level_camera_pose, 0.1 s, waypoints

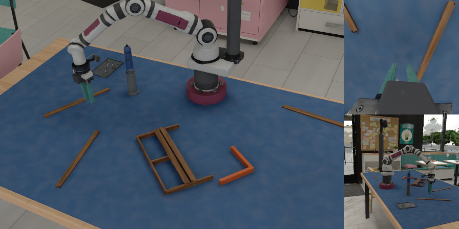R -404 1081 1520, 4 100 -1, -72 4 69, 27. Camera 1130, -3 61 79, 100 6 0
R399770630504600499428504569027

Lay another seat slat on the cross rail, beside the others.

R387775642500600500441500581027
